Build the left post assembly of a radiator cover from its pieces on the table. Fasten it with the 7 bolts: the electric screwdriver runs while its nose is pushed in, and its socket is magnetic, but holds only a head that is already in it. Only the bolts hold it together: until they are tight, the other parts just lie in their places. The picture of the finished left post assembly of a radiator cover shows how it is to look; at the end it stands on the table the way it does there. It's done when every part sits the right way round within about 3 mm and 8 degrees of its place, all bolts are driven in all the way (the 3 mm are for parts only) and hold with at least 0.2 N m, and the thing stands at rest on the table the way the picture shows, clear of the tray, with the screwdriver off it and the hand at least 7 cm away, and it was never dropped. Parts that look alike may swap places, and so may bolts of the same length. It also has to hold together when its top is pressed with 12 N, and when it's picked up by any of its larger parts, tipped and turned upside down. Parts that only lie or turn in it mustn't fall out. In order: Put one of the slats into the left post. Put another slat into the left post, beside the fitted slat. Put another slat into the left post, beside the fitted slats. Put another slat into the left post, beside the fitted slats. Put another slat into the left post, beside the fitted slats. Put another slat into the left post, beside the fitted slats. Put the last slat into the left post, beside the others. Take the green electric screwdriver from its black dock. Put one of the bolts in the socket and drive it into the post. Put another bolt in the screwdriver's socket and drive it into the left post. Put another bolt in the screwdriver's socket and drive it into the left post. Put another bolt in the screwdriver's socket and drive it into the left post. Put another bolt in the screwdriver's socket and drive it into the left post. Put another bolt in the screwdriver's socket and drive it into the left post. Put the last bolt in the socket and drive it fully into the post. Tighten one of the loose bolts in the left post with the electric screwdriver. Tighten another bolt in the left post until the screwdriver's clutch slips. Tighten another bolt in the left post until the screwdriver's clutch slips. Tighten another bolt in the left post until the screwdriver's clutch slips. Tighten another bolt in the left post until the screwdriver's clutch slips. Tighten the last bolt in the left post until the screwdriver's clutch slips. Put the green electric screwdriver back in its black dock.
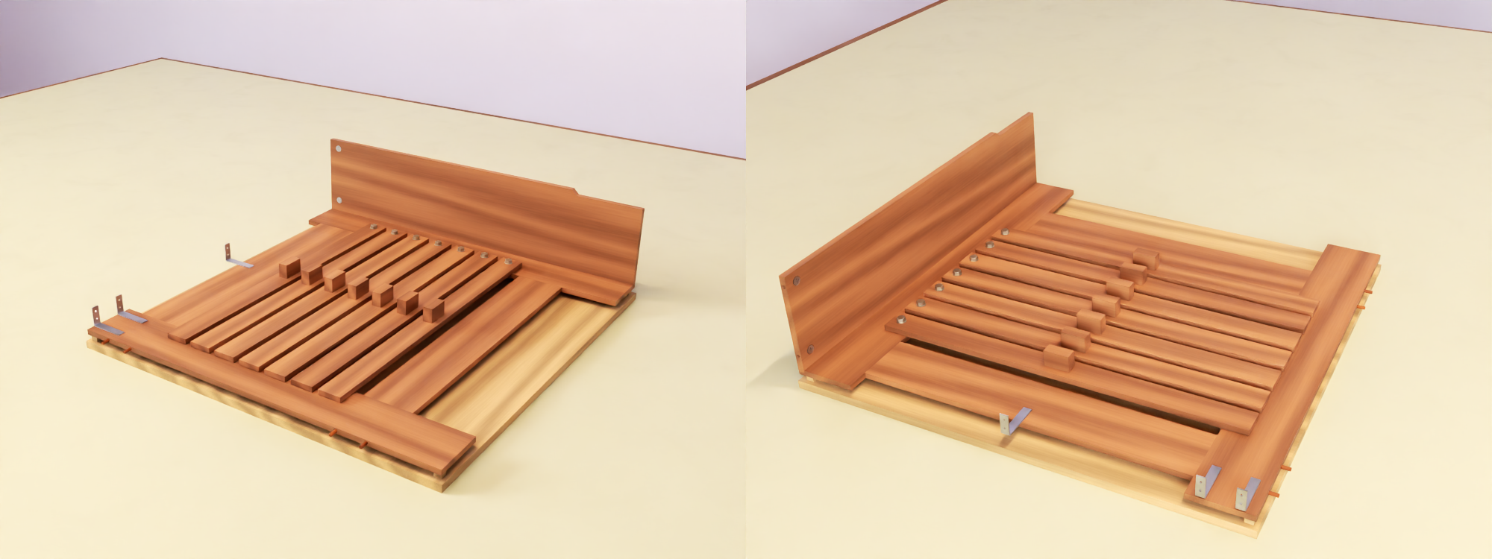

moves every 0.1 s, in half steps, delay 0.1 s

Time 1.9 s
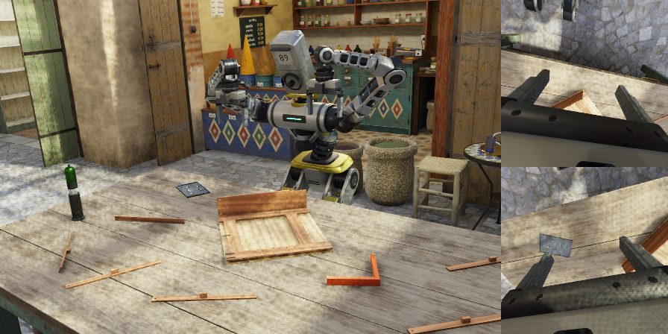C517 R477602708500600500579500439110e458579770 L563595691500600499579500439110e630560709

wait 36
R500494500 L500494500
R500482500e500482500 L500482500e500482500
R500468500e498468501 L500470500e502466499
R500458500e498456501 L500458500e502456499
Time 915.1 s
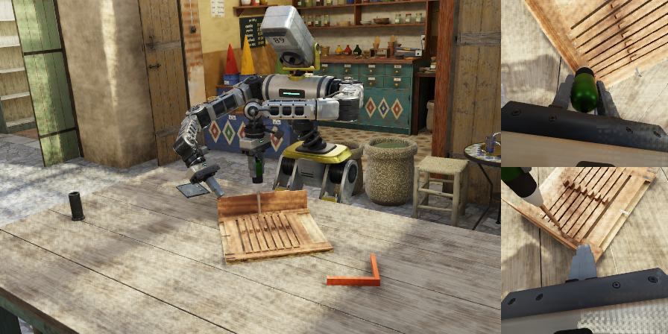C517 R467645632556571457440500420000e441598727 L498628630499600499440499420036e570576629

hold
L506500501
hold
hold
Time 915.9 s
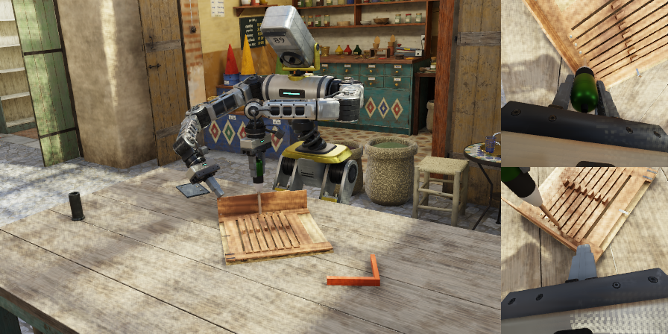C517 R467645632556571457440500420000e441598727 L498628631500600499440499420036e571576629

hold
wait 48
L497500499
L494498499
L497500499
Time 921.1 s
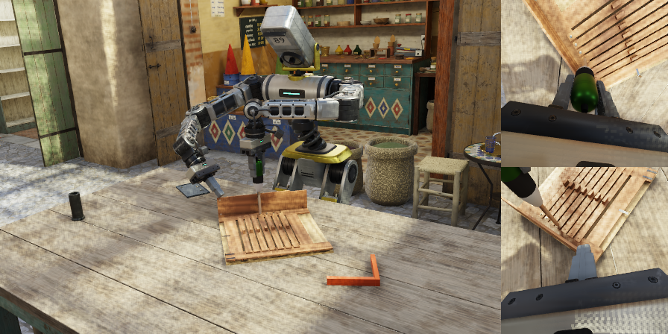C517 R467645632556571457440500420000e441598727 L498628631500600499440499420036e570576629

L500502500
L503502501
L504504500
L504502500
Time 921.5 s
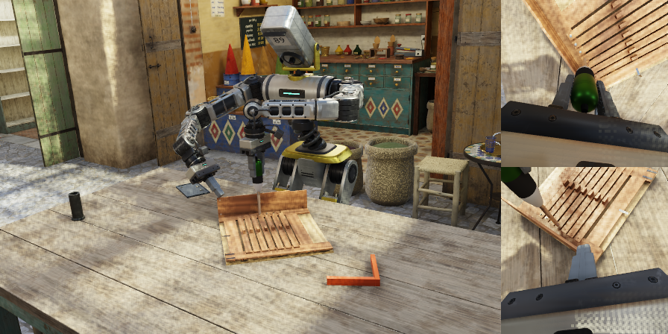C517 R467645632556571457440500420000e441598727 L498628631500600499440499420036e570576629

L506502501
hold
hold
L498502501
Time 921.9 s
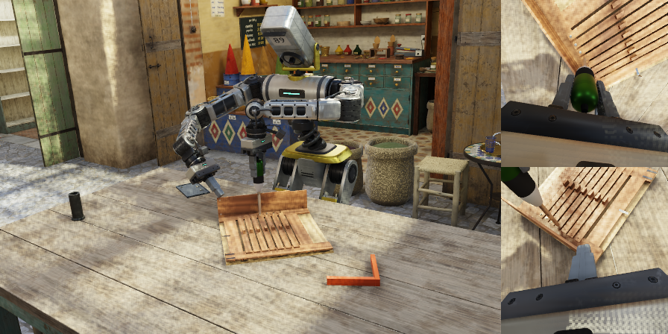C517 R467645632556571457440500420000e441598727 L499628631498600499440498420036e572576629

L496502500
hold
hold
hold
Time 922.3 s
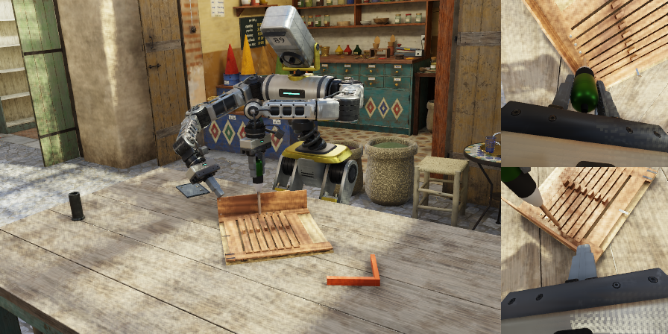C517 R467645632556571457440500420000e441598727 L498628631499600499440499420036e570576629

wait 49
L498500501
hold
L500502500
L502504499
L504504500
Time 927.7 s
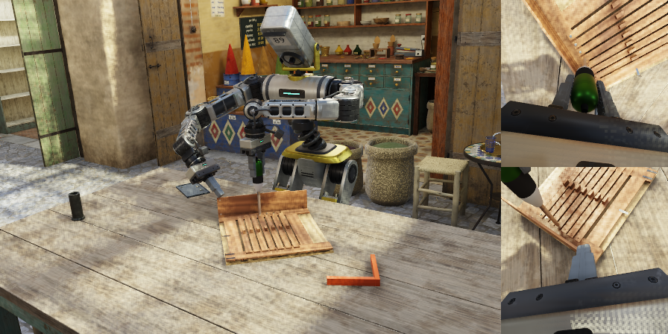C517 R467645632556571457440500420000e441598727 L498628631500600499440499420036e570576629

L506504501
hold
L504504502
hold
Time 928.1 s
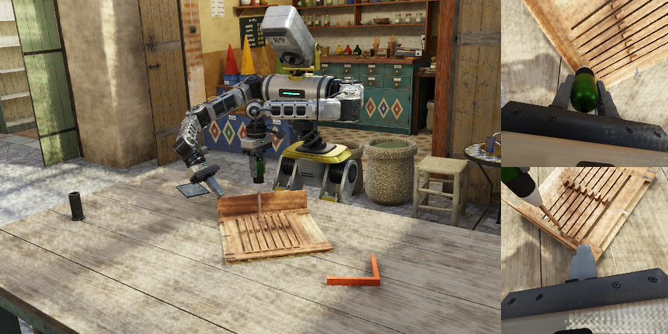C517 R467645632556571457440500420000e441598727 L499628631498600499440498420036e572576629

L500504500
L496504500
hold
hold
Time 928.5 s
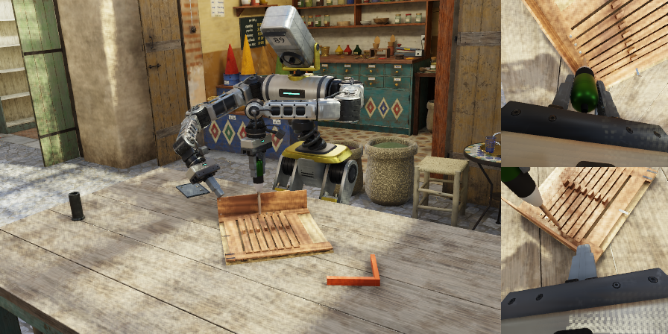C517 R467645632556571457440500420000e441598727 L498628631499600499440498420036e571576629

hold
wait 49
L498500501
Le498494501
Re500500500 L498504501
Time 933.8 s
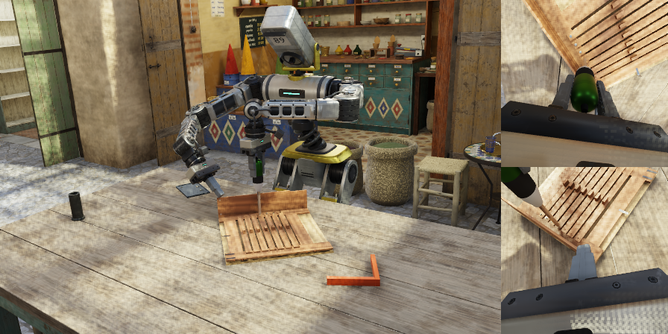C517 R467645632556571457440500420000e441598727 L498628631500600499440499420036e570576629

hold
L501506502
L504506502
L506504501
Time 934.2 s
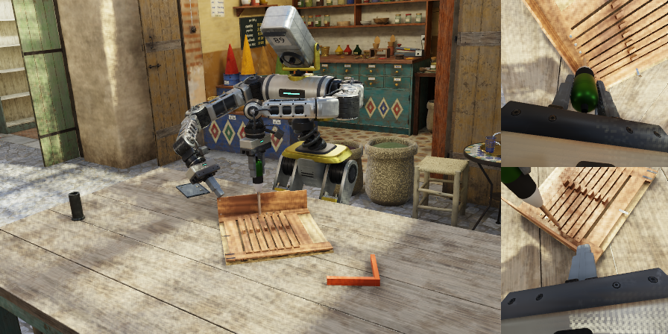C517 R467645632556571457440500420000e441597727 L498628631499600498440498420036e570574629

L506504501
hold
L501504502
L497504499
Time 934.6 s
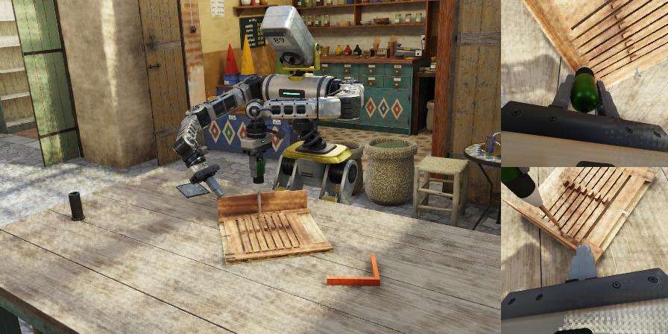C517 R467645632556571457440500420000e441597727 L498628631498600498440497420036e572574629

L496504500
hold
hold
L500504500
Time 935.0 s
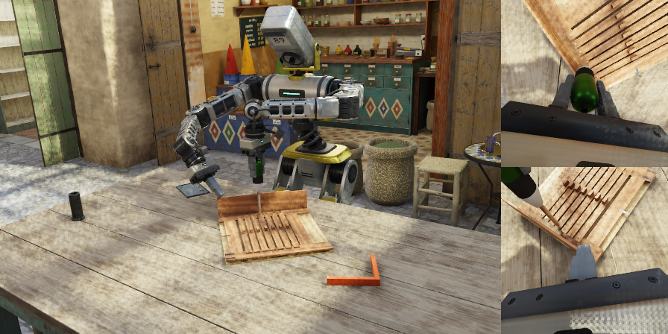C517 R467645632556571457440500420000e441597727 L498628631500600498440498420036e570574629

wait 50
L497502499
hold
L498504501
L500506500
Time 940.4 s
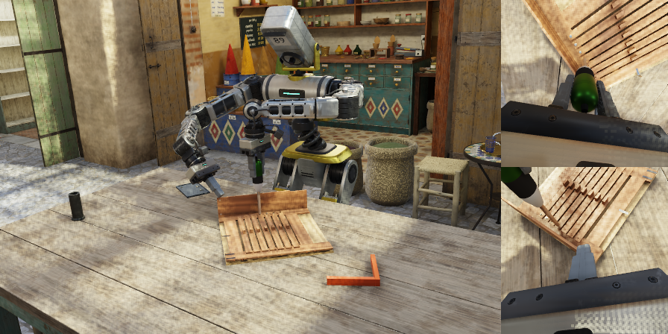C517 R467645632556571457440500420000e441597727 L498628631500600499440499420036e570574629

L503506501
L504504502
L506504501
hold
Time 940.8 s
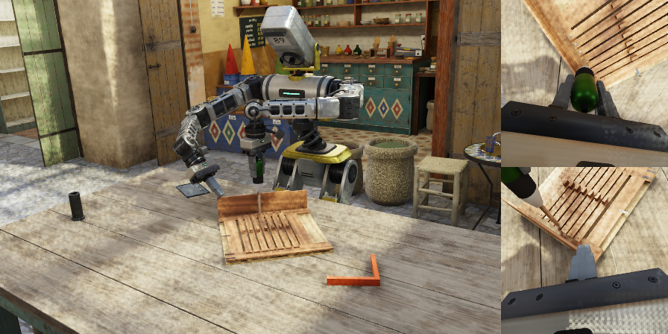C517 R467645632556571457440500420000e441597727 L498628631499600498440498420036e571575629

hold
L500504500
L496504500
L496504500
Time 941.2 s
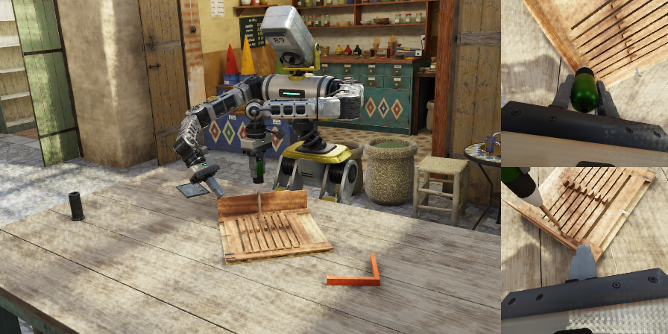C517 R467645632556571457440500420000e441597727 L498628631499600499440498420036e571575629

hold
L500504500
hold
hold
L500504500
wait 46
L499502498
hold
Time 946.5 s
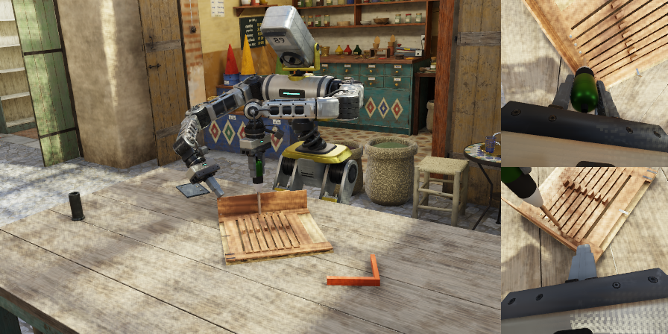C517 R467645632556571457440500420000e441597727 L498628631500600499440499420036e570575629

L498504501
L498506501
L503506501
L506506501
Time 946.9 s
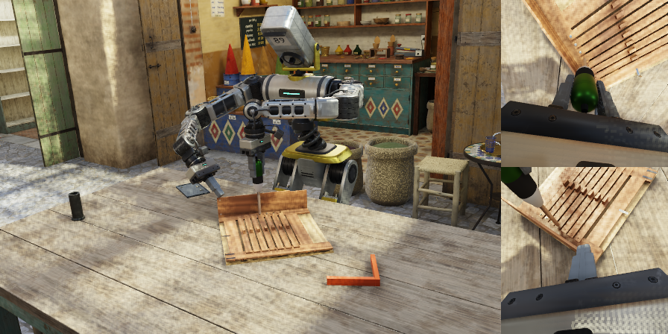C517 R467645632556571457440500420000e441597727 L498628631500600499440499420036e570575629

L506506501
L506506501
hold
hold
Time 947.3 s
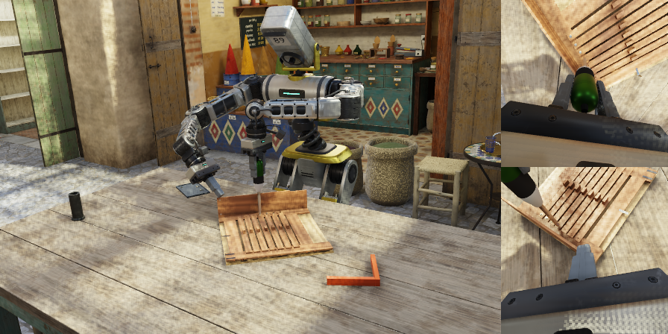C517 R467645632556571457440500420000e441597727 L499628631498600498440497420036e572575629

L498504501
L496504500
hold
L501506502
